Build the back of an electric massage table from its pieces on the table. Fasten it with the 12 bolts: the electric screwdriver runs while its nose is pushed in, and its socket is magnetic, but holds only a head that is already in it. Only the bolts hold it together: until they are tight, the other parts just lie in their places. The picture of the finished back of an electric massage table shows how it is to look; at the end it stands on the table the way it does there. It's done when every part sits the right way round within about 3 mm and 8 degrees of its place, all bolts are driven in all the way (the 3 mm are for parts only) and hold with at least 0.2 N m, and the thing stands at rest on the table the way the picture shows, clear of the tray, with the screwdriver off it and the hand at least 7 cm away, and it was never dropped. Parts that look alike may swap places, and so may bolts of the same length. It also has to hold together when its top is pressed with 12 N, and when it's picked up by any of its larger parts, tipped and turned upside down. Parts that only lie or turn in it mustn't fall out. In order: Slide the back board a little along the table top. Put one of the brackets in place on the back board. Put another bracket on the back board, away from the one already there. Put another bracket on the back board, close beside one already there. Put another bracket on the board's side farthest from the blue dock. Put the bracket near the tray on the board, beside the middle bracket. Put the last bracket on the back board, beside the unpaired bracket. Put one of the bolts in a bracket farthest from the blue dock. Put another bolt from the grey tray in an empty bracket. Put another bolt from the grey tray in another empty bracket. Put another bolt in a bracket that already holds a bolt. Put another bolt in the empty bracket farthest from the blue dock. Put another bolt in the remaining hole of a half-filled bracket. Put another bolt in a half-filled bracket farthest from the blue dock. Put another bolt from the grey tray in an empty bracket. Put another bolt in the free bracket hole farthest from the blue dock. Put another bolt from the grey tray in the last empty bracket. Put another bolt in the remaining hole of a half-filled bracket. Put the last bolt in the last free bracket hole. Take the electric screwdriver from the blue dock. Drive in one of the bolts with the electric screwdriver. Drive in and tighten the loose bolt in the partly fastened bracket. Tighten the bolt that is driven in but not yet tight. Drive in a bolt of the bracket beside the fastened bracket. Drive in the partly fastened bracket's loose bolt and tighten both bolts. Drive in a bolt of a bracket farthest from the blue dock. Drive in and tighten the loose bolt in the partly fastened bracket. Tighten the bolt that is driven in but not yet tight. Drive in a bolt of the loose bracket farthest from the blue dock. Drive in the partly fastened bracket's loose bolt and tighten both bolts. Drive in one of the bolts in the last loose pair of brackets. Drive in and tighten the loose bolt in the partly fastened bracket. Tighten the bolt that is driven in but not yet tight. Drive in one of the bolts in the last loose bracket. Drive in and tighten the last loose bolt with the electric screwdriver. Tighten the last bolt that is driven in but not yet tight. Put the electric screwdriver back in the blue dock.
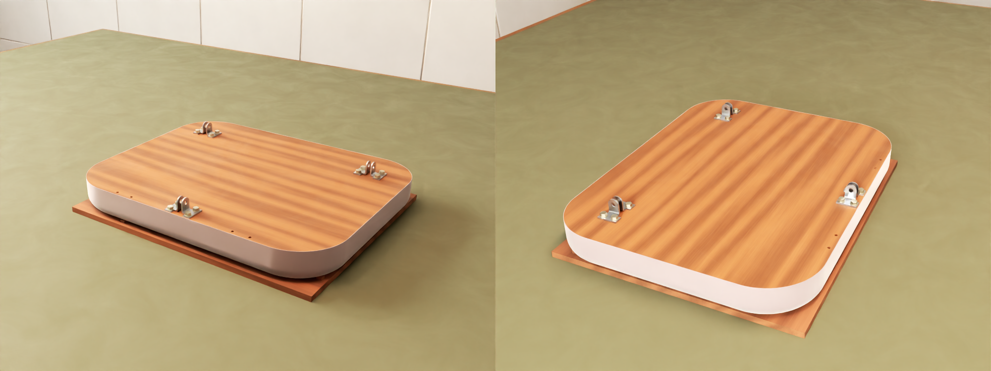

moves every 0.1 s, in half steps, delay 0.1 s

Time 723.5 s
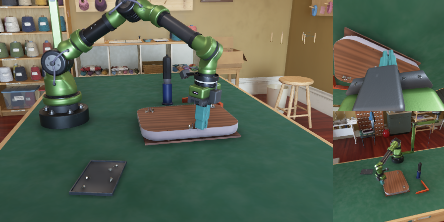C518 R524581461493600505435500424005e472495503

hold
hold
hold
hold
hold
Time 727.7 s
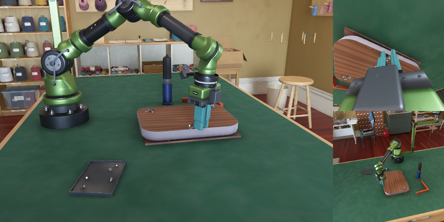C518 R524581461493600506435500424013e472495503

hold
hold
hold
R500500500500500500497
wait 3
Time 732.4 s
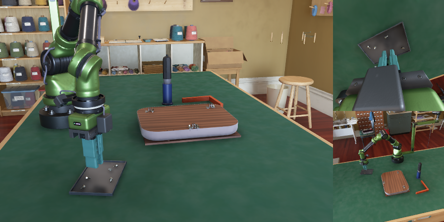C518 R457584407500600500468500405010e447483471

R497520497
hold
hold
hold
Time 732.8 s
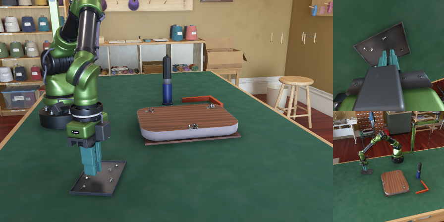C518 R456586407500600500468500405010e448485470

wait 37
R500500500500496500500
R500502500500492500500
R500504500500486500500
R500506500500480500500
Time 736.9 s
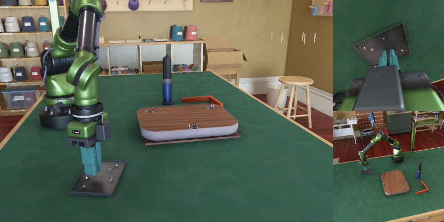C518 R456587407500600500473500404010e447484470

R500504500500474500500
R501504501500472500500
R500504500500472500500
R499506501500474500500
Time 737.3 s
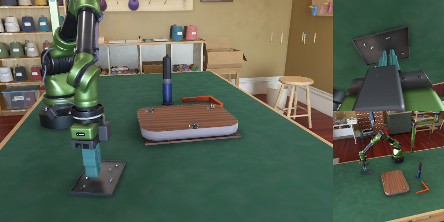C518 R456588407500600500493500400010e446484469

R499506501500476500500
R501506501500480500500
R501504499500486500500
R500506500500492500500
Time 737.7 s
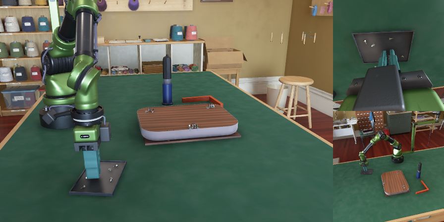C518 R456589407500600500508500400010e445484468

R500510500
R500510500
R500506500
R500504500
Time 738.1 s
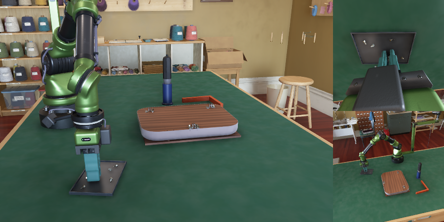C518 R456591407500600500509500400010e445485467

R499504501
R500504500
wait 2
R500504500500500500497
hold
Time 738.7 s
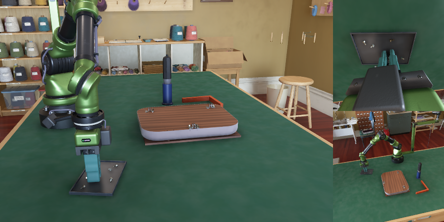C518 R456591407500600500509500400010e445485467

hold
hold
R500504500500500500497
hold
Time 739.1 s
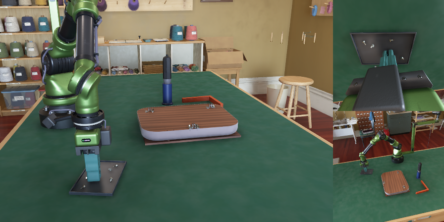C518 R456591407500600500509500400002e445485467

hold
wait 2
R500504500500500500505
hold
hold
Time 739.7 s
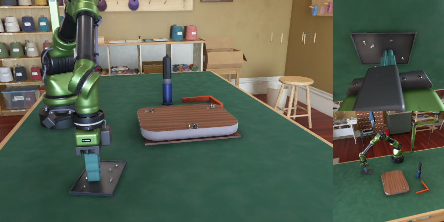C518 R456591407500600500509500400002e445485467

hold
hold
hold
hold
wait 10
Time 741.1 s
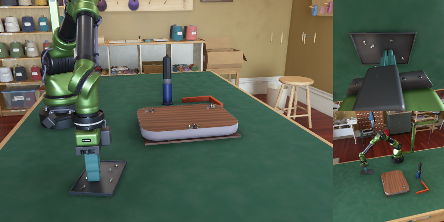C518 R456591407500600500509500400002e445485467

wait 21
R500498500
R500490500
R504474501
R513458504
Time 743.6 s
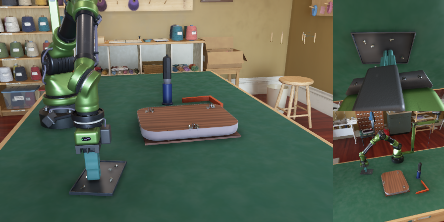C518 R457589407500600500509500400002e444484468

R530448511
R548444524
R564446539500494500500
R576454550500482500500
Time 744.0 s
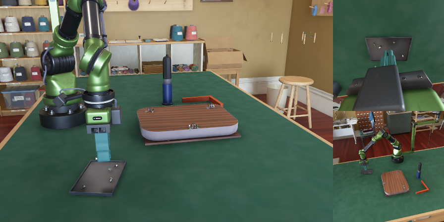C518 R466577412500600500510500401002e445479475

R578462557500468500500
R574468558500454500500
R573476560501442501500
R574482561501436501500
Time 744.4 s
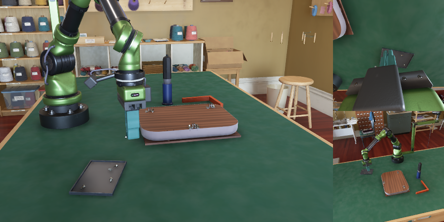C518 R482570424500600500542500409002e446476483

R573486563501434499500
R571486564501434499500
R570488563500436500500
R571494564500438500500e521506522
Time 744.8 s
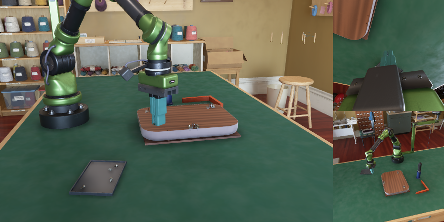C518 R498567438500600500579500439002e448476487

R571498564500444500500
R573498568500454500500
R574500570501466499500
R575508573501482499500
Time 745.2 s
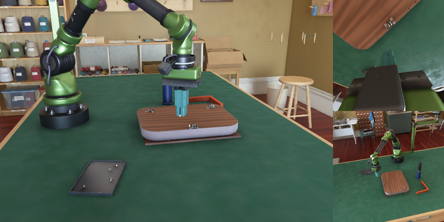C518 R513567452500600500596500470002e453478491

R573514574500492500500
R570520574
R563526570
R554530562
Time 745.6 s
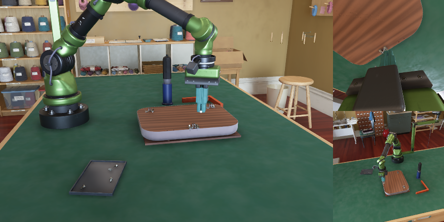C518 R528571468499600500597501474002e462485496

R542530552
R533528541
R523526529
R512524516
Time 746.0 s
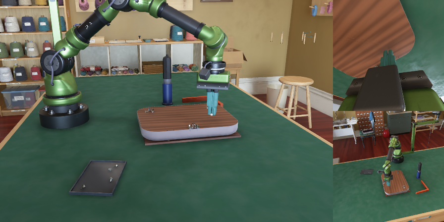C518 R536577477499600500597501474002e467490499

R505520510
R500518503
R500514500
R501510499
